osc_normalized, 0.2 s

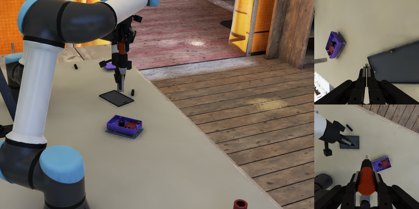R 446 153 318, 0 1 -100, 36 -93 -1, 32. L 474 265 83, -18 -54 -82, 1 83 -55, 2. Camera -117 -1371 876, 39 80 -45, 91 -41 4

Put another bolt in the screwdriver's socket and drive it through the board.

[0.000, 0.000, 0.000, 0.000, 0.000, 0.000, 0.47, -0.015, -0.053, 0.000, -0.067, 0.156, 0.162, 1.00]
